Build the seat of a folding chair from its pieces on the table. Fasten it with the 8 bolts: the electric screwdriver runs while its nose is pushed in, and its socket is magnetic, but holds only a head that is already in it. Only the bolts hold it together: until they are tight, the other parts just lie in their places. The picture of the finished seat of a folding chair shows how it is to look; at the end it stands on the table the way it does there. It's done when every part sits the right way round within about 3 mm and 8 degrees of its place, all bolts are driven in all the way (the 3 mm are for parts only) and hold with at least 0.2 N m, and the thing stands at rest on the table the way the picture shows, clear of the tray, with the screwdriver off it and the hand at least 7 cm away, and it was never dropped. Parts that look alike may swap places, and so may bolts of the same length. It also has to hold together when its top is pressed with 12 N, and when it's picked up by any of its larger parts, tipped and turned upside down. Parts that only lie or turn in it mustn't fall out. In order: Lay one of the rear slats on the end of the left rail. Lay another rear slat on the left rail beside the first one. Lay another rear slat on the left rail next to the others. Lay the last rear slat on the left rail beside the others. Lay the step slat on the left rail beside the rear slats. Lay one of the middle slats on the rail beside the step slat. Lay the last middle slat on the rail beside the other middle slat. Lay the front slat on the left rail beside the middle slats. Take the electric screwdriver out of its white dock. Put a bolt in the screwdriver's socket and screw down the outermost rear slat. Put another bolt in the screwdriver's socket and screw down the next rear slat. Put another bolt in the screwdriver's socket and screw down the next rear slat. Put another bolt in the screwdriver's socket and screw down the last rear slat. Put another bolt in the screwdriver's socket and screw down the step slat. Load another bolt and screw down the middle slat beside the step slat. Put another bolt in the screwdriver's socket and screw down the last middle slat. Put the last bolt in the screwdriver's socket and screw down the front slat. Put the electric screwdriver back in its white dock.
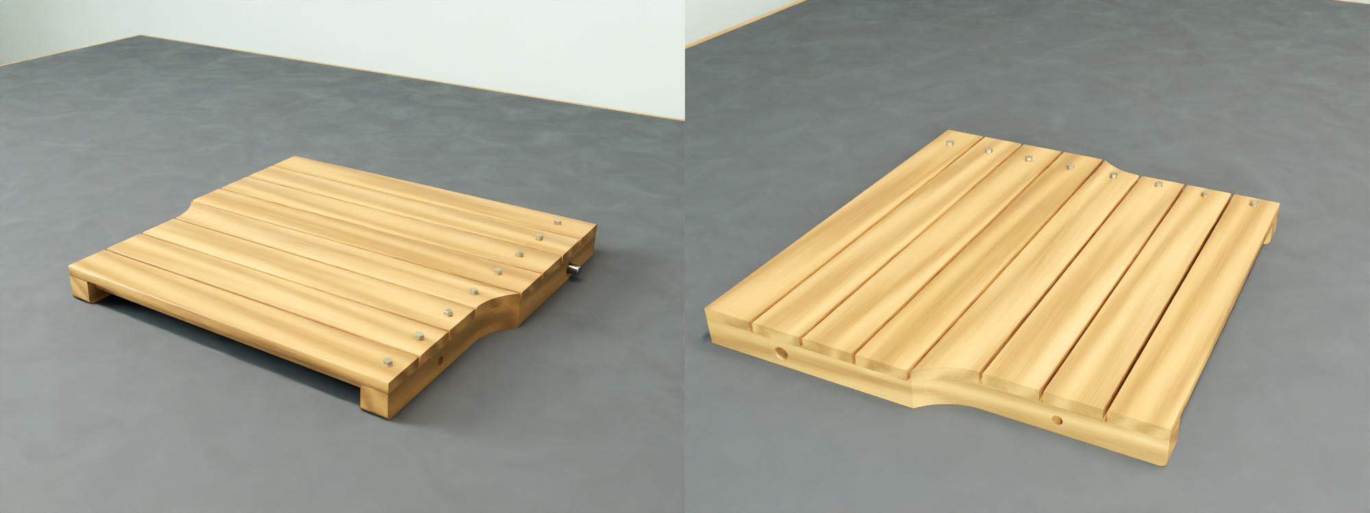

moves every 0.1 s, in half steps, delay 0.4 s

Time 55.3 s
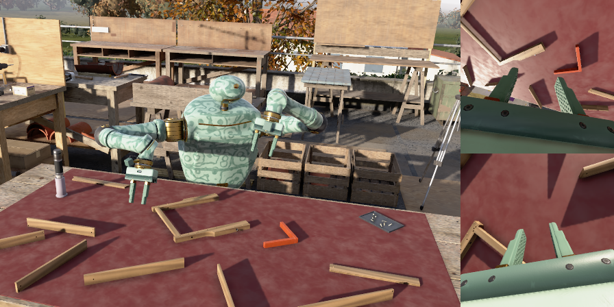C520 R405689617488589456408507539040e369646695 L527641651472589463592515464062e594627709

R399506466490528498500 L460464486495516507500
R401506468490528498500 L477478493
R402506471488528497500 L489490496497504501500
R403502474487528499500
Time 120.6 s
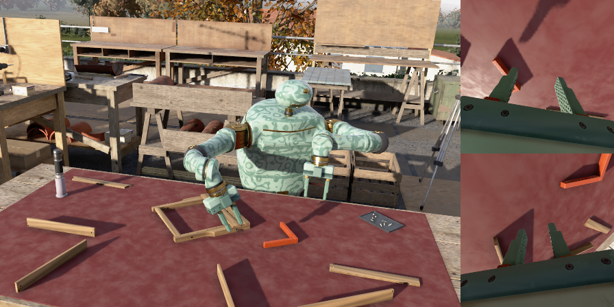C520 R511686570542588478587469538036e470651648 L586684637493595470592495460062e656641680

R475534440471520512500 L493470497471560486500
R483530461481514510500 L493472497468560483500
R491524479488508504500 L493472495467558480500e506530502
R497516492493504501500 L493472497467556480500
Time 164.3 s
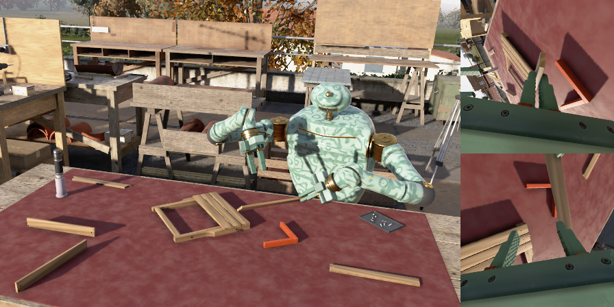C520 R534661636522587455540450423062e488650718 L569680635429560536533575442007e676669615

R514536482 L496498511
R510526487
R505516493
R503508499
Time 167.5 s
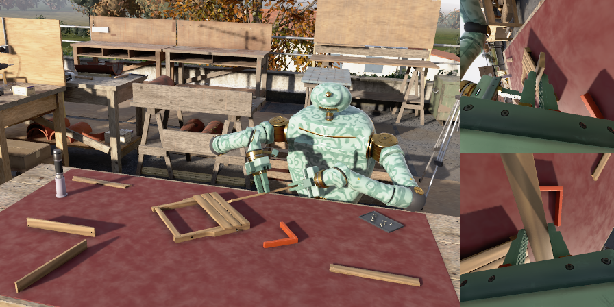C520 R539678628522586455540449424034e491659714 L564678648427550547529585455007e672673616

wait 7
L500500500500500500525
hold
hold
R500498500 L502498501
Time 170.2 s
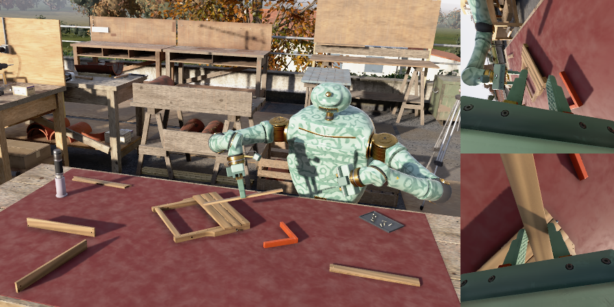C520 R513686632517596476480480404034e490656717 L592667629427550547529585455032e697665620

R424520517530558501500
R428522514528558505500
R432524513523552507500
R446526511519542506500
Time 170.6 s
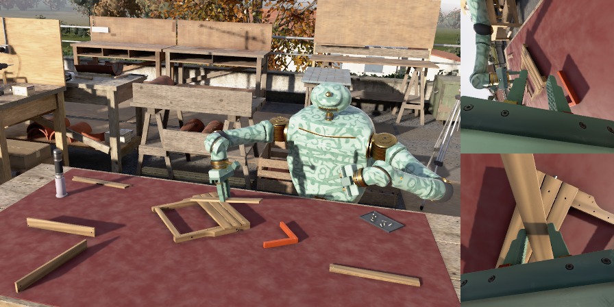C520 R492693636513599495434505425034e490653715 L594667629427550547529585455032e698665620

R462530508513530505500
R479532504507516505500
R492528503504506501500
R497518501502502501500
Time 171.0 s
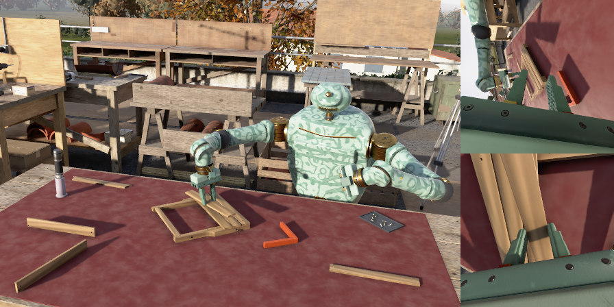C520 R478698640511599507413513452034e493651709 L593667629427550547529585455032e698665620

R499510502
R499504502
hold
hold
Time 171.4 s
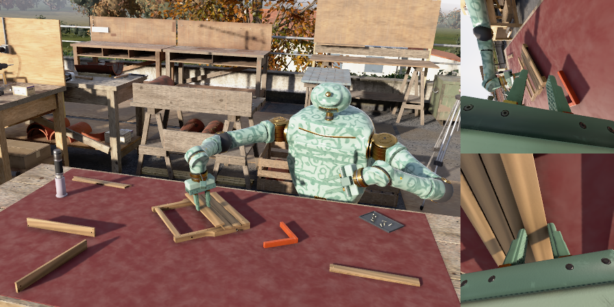C520 R475704640510599510409513460034e494653708 L593667629427550547529585455032e698665620

hold
R502498501
hold
hold
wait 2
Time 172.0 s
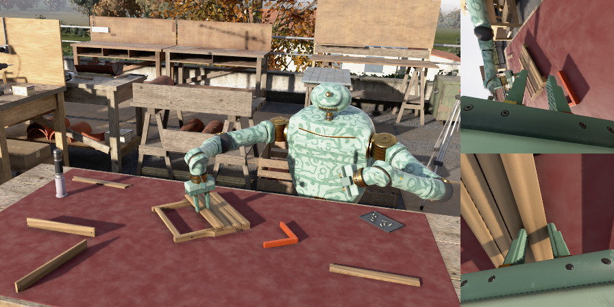C520 R475705640510599510409513460034e494654708 L593667629427550547529585455032e698665620

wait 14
R500498500
R500500500501500498500
R500502500
R498502499501500498500
R498506499
R500508500
R502508501
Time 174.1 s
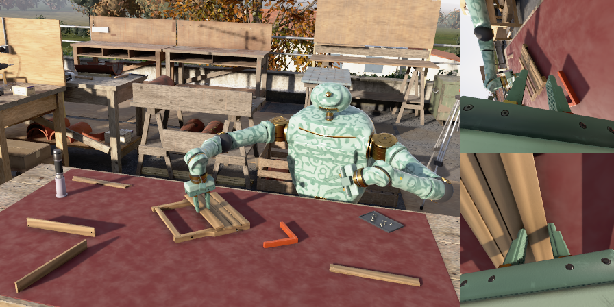C520 R475706640510599510409514460034e494654707 L593667629427550547529585455032e698665620

R503504499
hold
hold
hold
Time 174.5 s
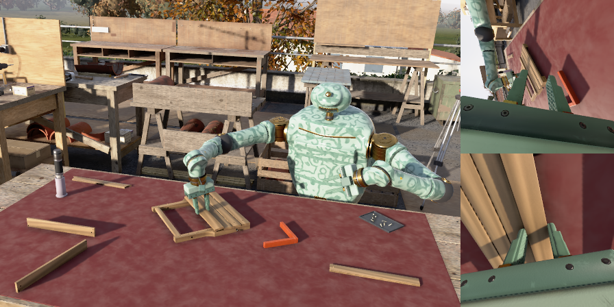C520 R475707640511599511410515460034e495655706 L593667629427550547529585455032e698665620

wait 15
R500500500500500500514
R500500500500500500509
hold
R501498503
hold
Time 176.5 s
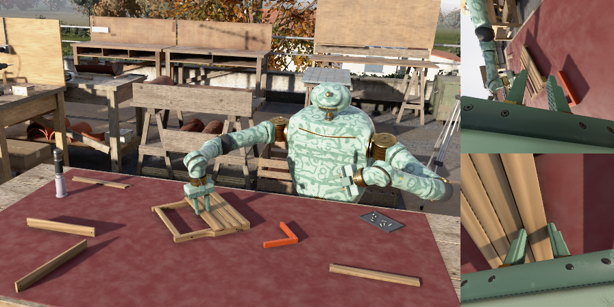C520 R475708640511599511410515460048e495655706 L594667629427550547529585455032e698665620

hold
hold
hold
hold
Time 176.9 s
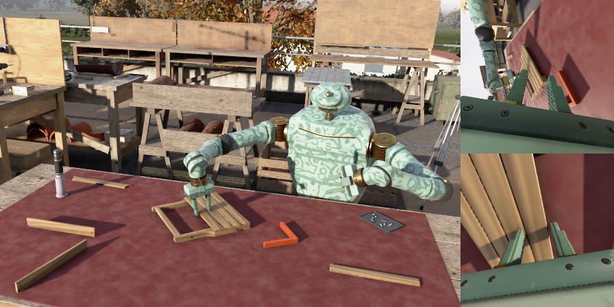C520 R475708640511599511410515460043e495655706 L594667629427550547529585455032e698665620

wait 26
R499494502
R499486502
R499476502
R501466503
R501460503
R500458500
R500468500
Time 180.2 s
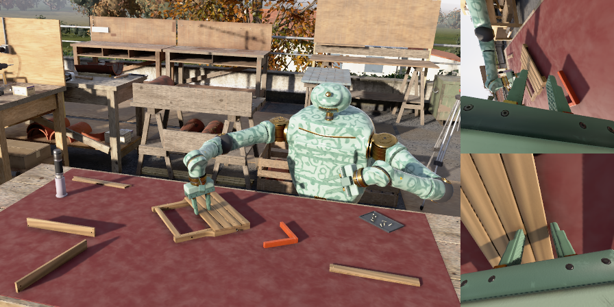C520 R475706640511599511409515460043e495653706 L593667629427550547529585455032e698665620

R500478500
hold
hold
R502498501
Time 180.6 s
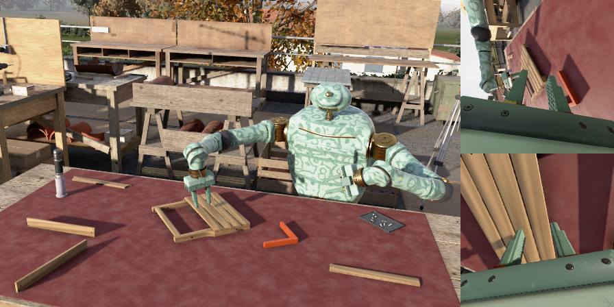C520 R475698640511599511409514460043e495649706 L594667629427550547529585455032e698665620

hold
hold
B501497500
B503489500
B506478500
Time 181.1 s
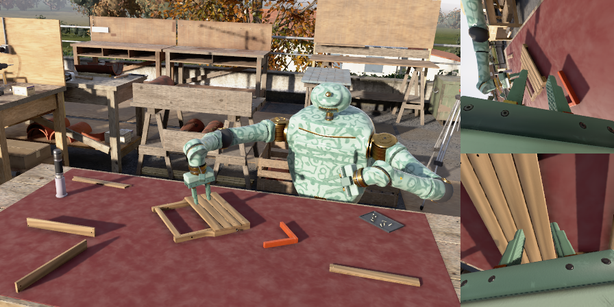C520 R475696640511599511410515460043e495648706 L594667629427550547529585455032e698665620

B509467500
B511458501
B514450501
B515444501
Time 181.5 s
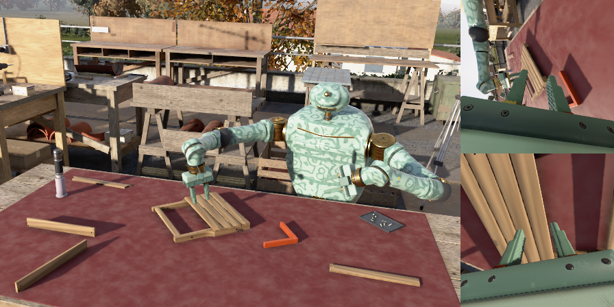C520 R468696641511599511409514460043e490648707 L587667630427550547529585455032e692665621

B516440501
B517438500
B517438500
B516440501
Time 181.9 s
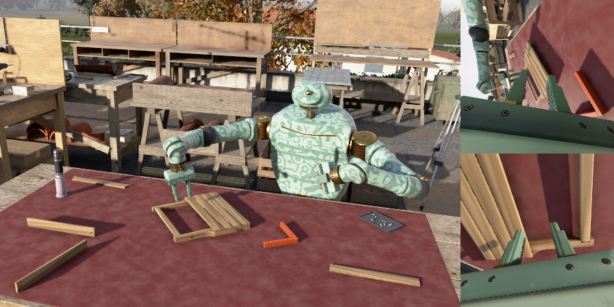C520 R449696646511599511410514460043e468648712 L567667635427550547529585456032e671665626

B515445501
B514451500
B511460500
B508469500
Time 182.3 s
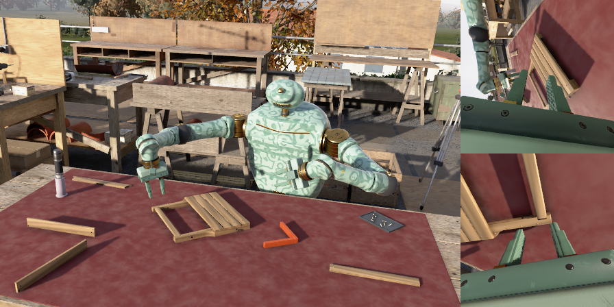C520 R421696652511599511410515460043e441648718 L540667641427550547530585455032e644665633

R504496501 B505480500
B502491500
hold
hold
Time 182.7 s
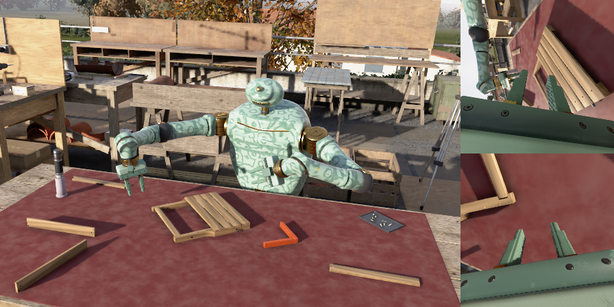C520 R402696657511599511410515460043e423648722 L521667646427550547530584455032e626665637

hold
hold
hold
hold
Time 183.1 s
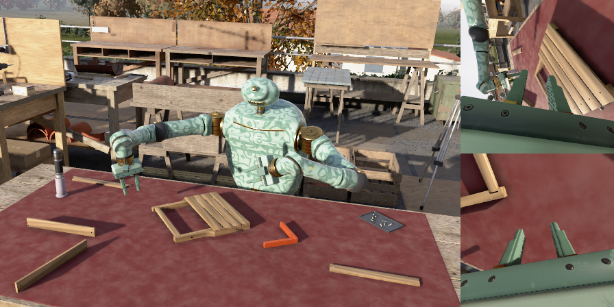C520 R401696657511599511410514460043e421648723 L520667646427550547529585456032e624665638

hold
hold
hold
hold
